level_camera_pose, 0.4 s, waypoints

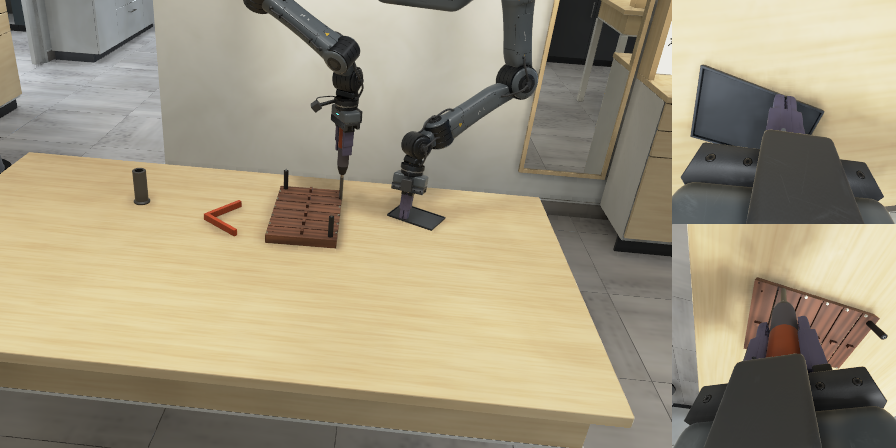R 62 703 1741, 1 100 0, 41 0 -91, 34. L 253 876 1681, -8 98 -19, -93 0 37, 2. Base. Camera 893, 3 48 88, 100 -6 0
R516676685501600500541500409034 L563719670492598481407500537002 B500500500

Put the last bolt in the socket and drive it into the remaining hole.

R516677685501600499541499409000 L563719670492598481407500538000
